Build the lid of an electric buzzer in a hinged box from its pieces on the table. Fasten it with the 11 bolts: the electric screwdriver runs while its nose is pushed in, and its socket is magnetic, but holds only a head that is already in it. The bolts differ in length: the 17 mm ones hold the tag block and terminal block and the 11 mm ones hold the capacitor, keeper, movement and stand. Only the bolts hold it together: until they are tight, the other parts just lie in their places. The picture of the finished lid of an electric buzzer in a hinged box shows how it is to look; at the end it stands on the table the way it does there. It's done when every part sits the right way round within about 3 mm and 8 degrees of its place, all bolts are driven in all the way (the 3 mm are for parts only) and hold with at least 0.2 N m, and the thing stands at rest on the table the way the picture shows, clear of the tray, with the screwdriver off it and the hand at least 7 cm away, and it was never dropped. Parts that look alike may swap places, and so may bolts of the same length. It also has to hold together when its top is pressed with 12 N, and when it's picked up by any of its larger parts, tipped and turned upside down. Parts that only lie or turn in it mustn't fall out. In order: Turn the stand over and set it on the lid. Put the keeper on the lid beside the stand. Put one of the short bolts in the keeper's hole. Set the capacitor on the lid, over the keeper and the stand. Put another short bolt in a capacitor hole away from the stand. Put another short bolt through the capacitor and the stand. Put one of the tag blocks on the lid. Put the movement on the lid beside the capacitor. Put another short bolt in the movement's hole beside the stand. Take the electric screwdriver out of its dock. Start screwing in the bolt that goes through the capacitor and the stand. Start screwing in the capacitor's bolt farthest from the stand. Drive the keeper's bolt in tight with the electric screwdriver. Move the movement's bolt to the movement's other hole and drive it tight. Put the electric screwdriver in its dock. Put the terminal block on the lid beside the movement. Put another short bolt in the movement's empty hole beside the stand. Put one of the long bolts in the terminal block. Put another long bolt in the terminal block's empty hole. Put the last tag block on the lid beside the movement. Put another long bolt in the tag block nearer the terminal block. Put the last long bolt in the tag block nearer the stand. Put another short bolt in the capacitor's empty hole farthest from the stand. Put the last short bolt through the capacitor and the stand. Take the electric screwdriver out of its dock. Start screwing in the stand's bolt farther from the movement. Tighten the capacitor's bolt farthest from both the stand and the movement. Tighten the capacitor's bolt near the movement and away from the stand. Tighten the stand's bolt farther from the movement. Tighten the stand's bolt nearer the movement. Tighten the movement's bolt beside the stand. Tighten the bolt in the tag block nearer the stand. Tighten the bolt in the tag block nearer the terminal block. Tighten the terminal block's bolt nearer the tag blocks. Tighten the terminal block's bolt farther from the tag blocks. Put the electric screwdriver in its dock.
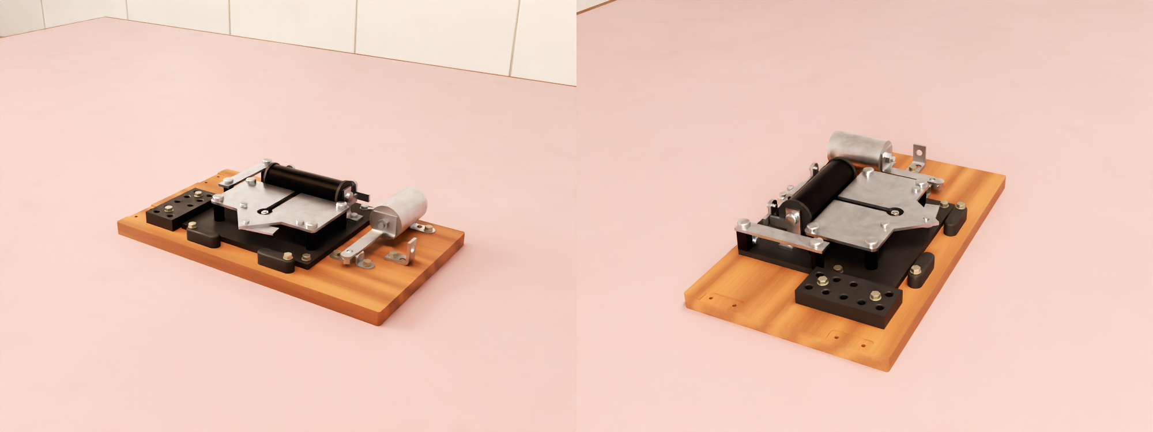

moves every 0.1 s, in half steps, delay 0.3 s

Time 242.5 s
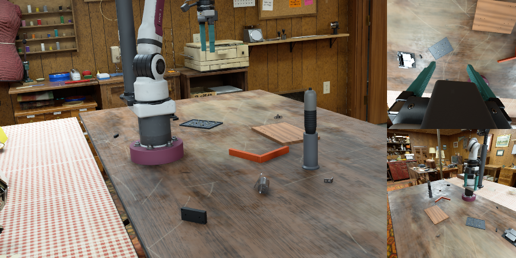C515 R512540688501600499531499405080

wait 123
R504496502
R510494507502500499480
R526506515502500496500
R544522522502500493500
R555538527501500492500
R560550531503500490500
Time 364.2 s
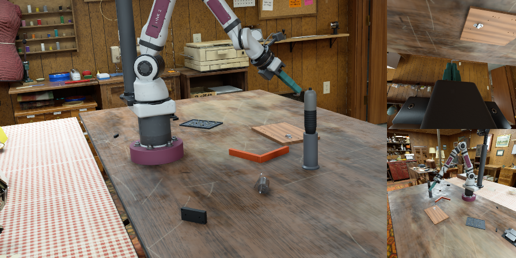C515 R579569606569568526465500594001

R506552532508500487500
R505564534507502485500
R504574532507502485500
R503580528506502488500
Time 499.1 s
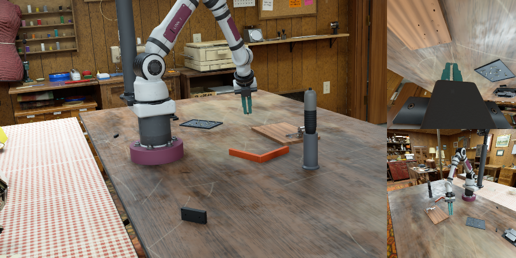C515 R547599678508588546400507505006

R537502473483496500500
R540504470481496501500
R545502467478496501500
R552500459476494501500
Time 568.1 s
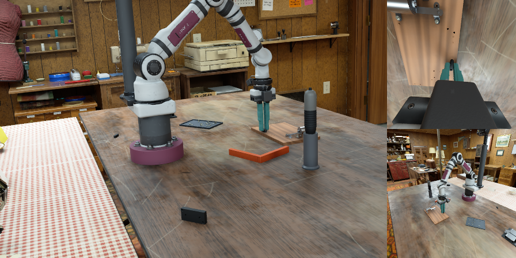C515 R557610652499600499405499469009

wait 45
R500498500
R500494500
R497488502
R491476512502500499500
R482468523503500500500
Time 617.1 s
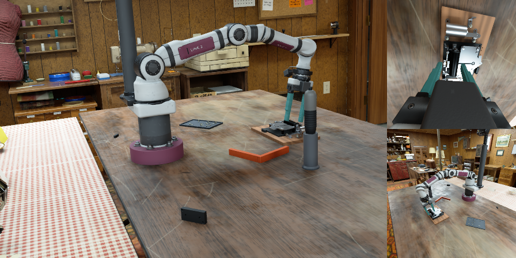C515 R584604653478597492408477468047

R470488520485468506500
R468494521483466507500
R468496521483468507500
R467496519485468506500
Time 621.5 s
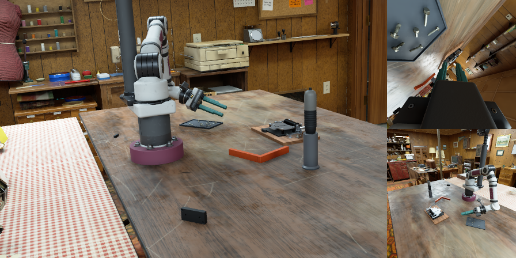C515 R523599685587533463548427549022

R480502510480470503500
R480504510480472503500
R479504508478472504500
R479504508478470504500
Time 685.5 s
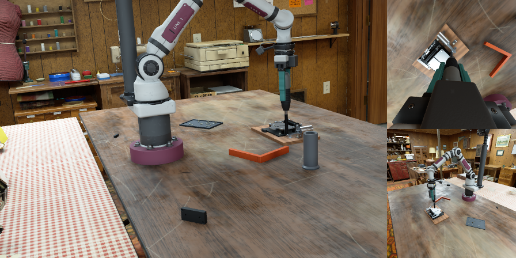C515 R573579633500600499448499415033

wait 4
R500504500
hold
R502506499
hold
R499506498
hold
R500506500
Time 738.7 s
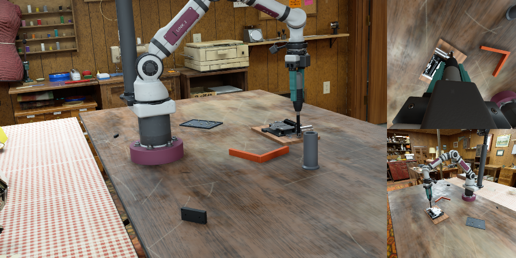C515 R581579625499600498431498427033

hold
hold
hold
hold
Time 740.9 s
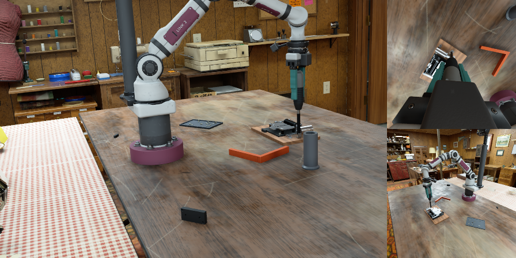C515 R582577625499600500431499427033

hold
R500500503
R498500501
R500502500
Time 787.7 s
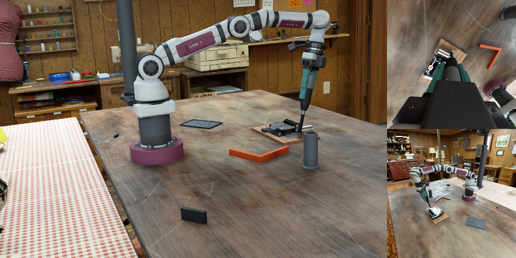C515 R589580630477597488434476429033

hold
hold
hold
hold
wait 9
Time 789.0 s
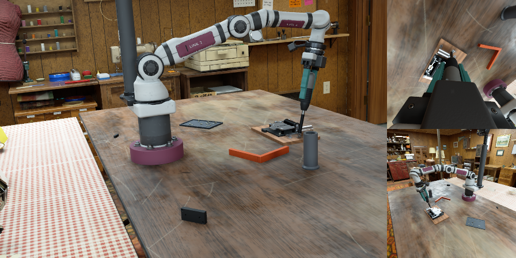C515 R589580630477597488434476429033

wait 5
R497502500
R497502500500500500500
R496502498
R493502498502500499500
R490502497502500496500
R489500495502500496500
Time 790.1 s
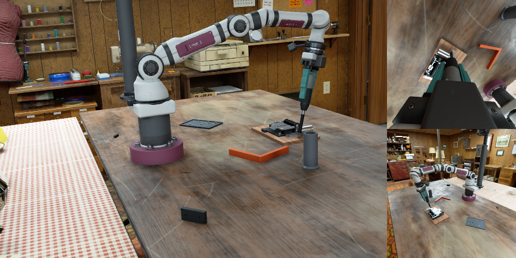C515 R589580630478597488434476429033

R489498495505500496500
R488500494505500496500
R488500494504500495500
R488500494504502495500
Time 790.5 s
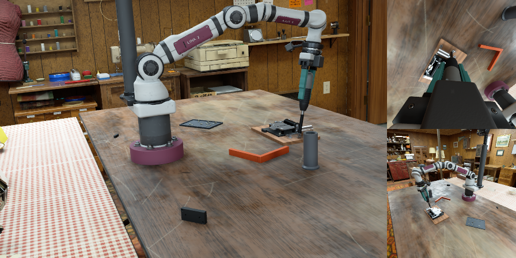C515 R588580630481598490433479428033

R488498494504500495500
R488498494504500495500
R488498494502500496500
R488500494502500496500
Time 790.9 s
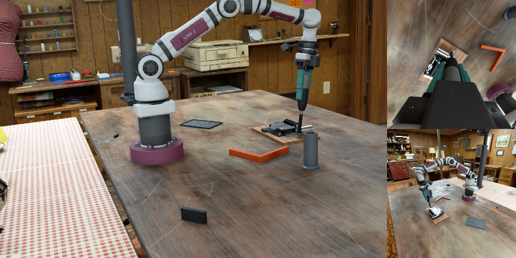C515 R586579629486599493432485428033

R488502494504500495500
R489502495502500496500
R489500495502500499500
R489500495502500499500
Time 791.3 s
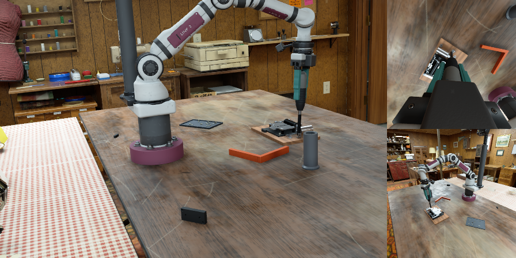C515 R584579627493600497432493427033

R490502497502500499500
R493502498500500500500
R496502498500500500500
R497500500
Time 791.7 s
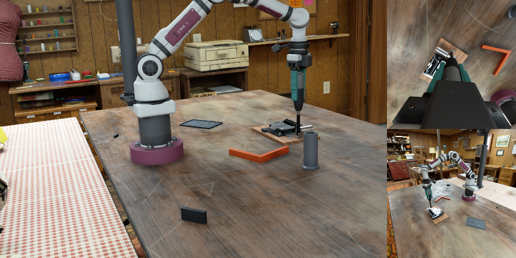C515 R582579627497600500431498427033

R498500501
hold
hold
R500500500
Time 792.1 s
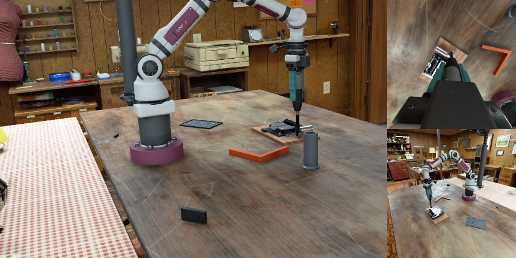C515 R581579626499600500431499427033

hold
hold
hold
hold
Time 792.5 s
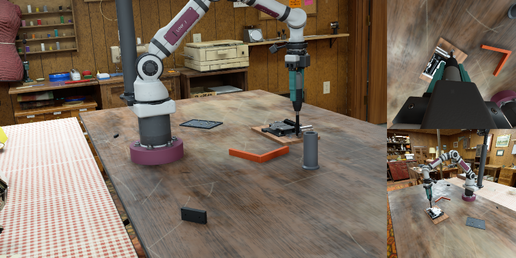C515 R581579626499600500431499427033

hold
hold
hold
hold
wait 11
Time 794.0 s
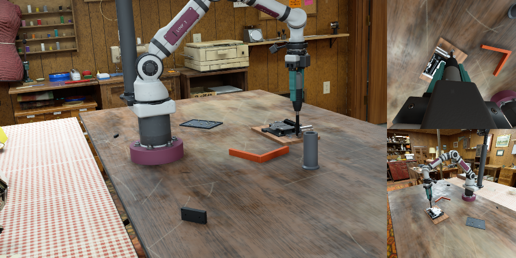C515 R581579626499600500431499427033

hold
hold
hold
hold
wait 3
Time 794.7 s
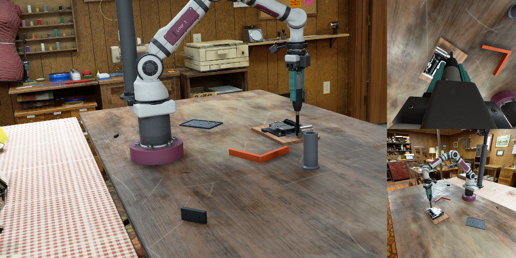C515 R581579626499600500431499427033

hold
hold
hold
hold
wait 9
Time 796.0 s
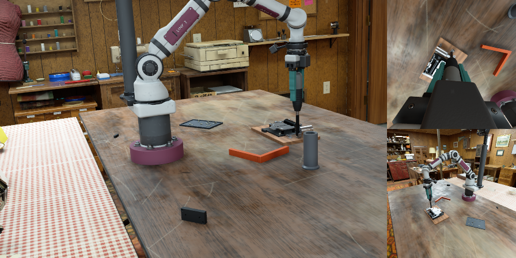C515 R581579626499600500431499427033

hold
hold
hold
hold
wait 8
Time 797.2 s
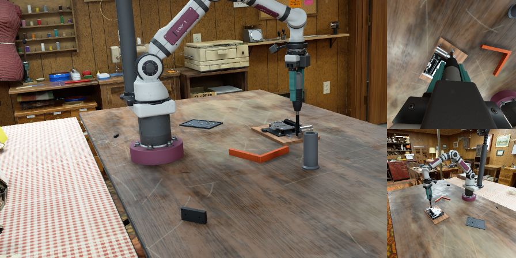C515 R581579626499600500431499427033

hold
hold
hold
hold
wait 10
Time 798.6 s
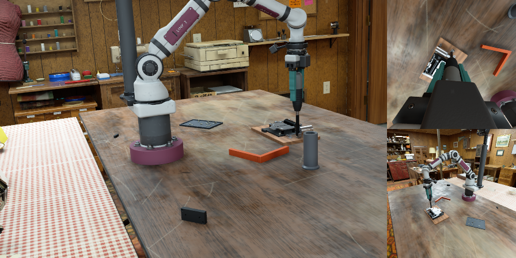C515 R581579626498600500431499427033

hold
hold
hold
hold
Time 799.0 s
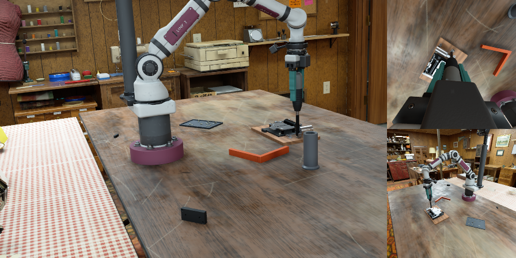C515 R581579626498600500431499427033

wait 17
R499502498
R500504497
hold
R502504499500500500500
hold
hold
hold
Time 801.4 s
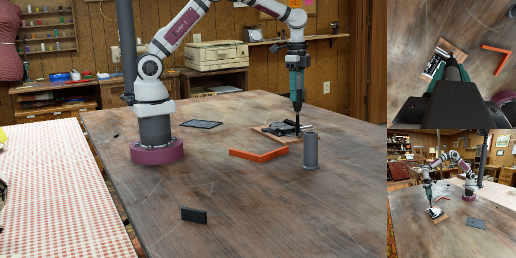C515 R581579626498600501431499427033

hold
hold
hold
hold
hold
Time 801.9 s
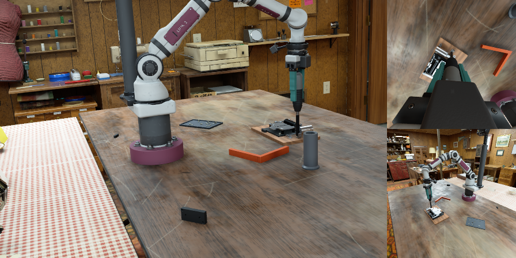C515 R581579626498600501431499427033

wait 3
R500506500
hold
R500506500
R500506500
hold
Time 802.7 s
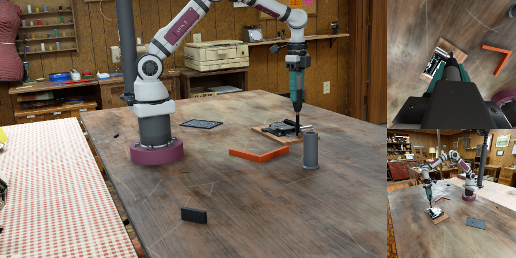C515 R581579626498600501431499427033

R500506500
hold
hold
R499506498
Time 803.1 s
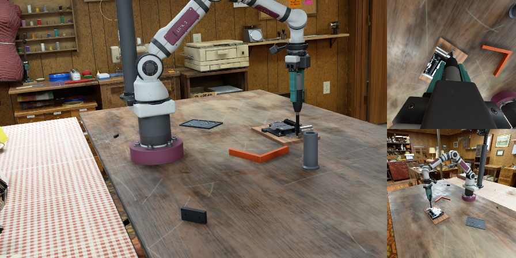C515 R581579626498600500431499427033

hold
hold
R500506500
hold
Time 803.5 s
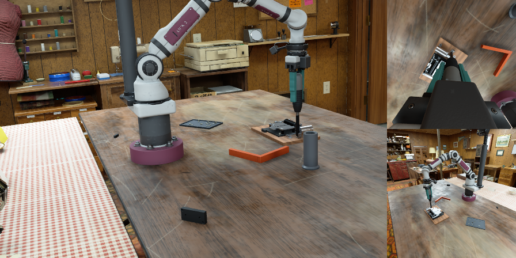C515 R581580626498600500431499427033

R499506498
R499504498
R500498500
hold
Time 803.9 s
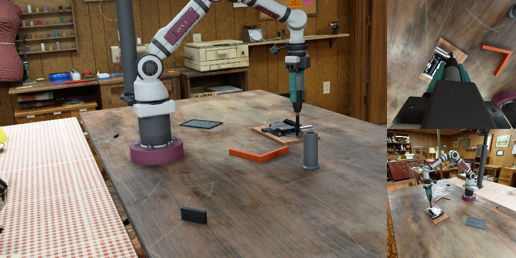C515 R581580626498600500431499427033

hold
hold
hold
hold
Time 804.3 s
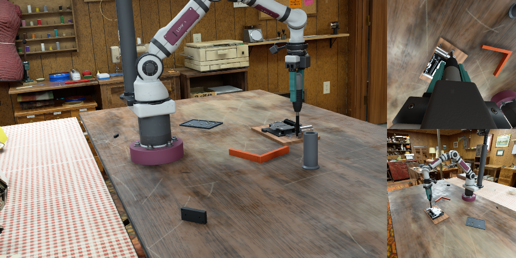C515 R581579626498600500431499427033

hold
hold
hold
hold
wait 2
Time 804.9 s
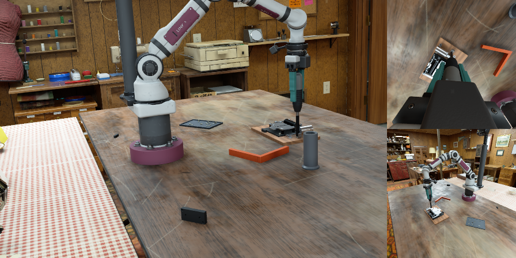C515 R581579626499600500431499427033

hold
hold
hold
hold
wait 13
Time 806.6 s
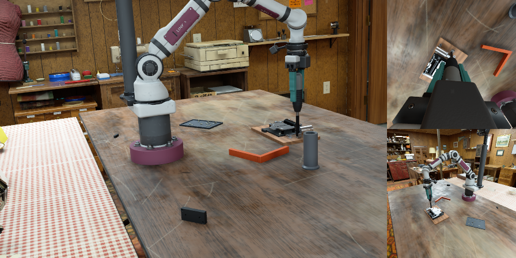C515 R581579626499600500431499427033

hold
hold
hold
hold
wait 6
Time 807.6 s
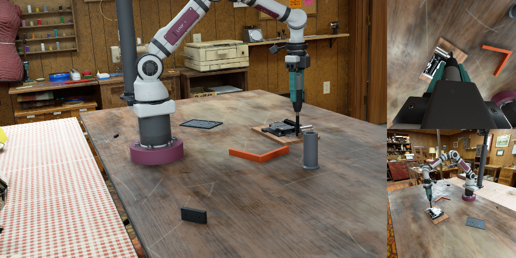C515 R581579626499600500431499427033

hold
hold
hold
hold
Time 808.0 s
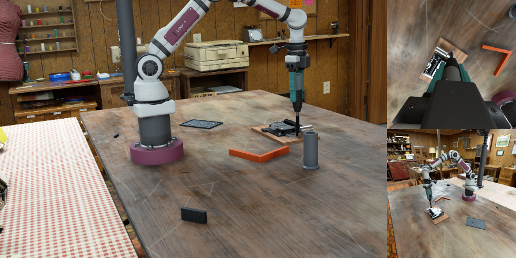C515 R581579626499600500431499427033

hold
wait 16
R500500500
R500498500
R499496498
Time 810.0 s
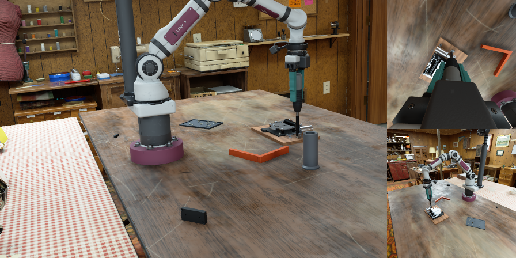C515 R581579626499600500431499427033

R499494498
R500492500
R500490500
R503492500
R511494502
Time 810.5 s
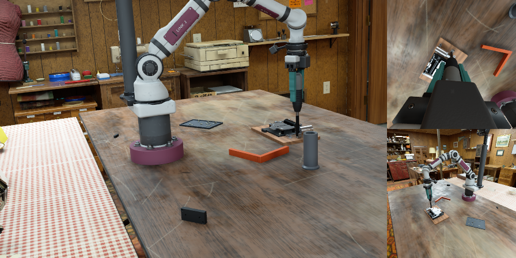C515 R581579626499600501431500427033

R517498503
R518502501
R513506501
R507508500
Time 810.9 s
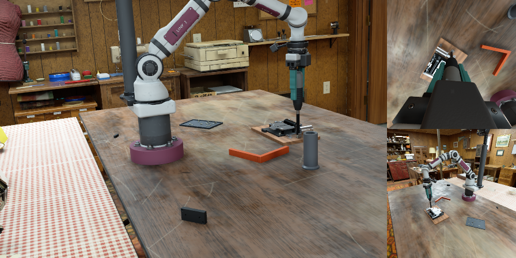C515 R582578626498600500431499427033

R502510499
R500508500
R500504500
R497500500
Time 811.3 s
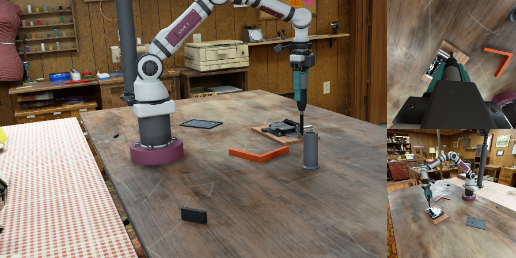C515 R585579626498600500431499427033

R495498496
R495498496
R496496498
R496498498
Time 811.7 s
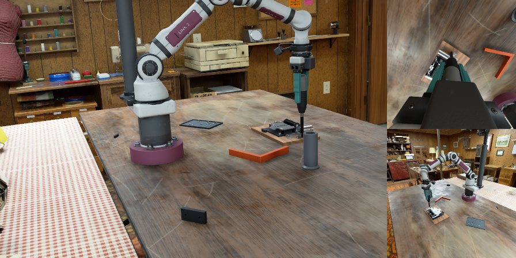C515 R585580626498600500431499427033

R497498500
hold
hold
R503498500
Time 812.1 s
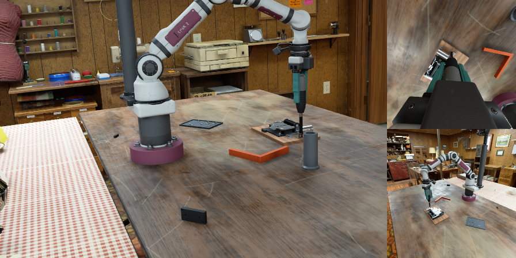C515 R584580626499600501431500427033

R506496501
R506490501
R504486502
R500484500
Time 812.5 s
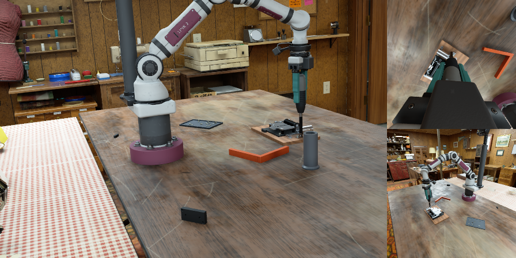C515 R584580626499600501431499427033

R499486498
hold
hold
hold
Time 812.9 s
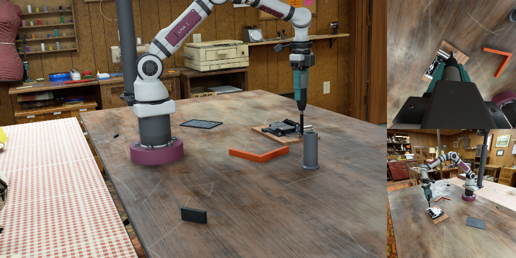C515 R585578626498600500431499427033

hold
hold
hold
hold
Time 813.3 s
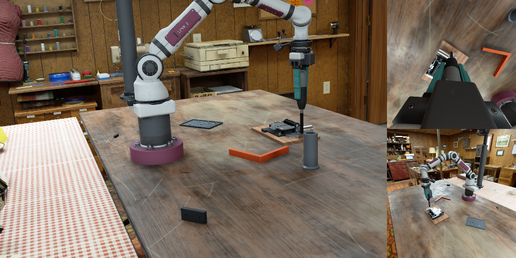C515 R584577626498600500431499427033

hold
hold
hold
hold
